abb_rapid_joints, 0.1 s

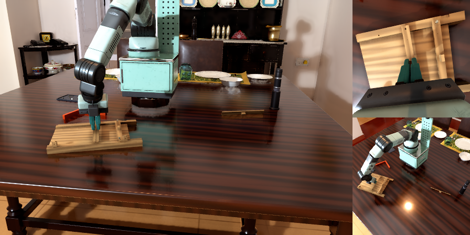R joints -10 67 -23 80 15 56 -35, 486 -98 50, -34 -13 -93, -35 94 0, 7. Camera 1436 313 429, -94 -12 -33, -13 99 1
MoveAbsJ [-9.9,67.3,-22.8,80.3,15.4,55.6,-34.7], vmax, fine, tool0;
g_MoveTo 6.9;

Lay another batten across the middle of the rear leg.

MoveAbsJ [-9.9,67.4,-22.7,80.6,15.4,55.2,-34.7], vmax, fine, tool0;
g_MoveTo 0.0;
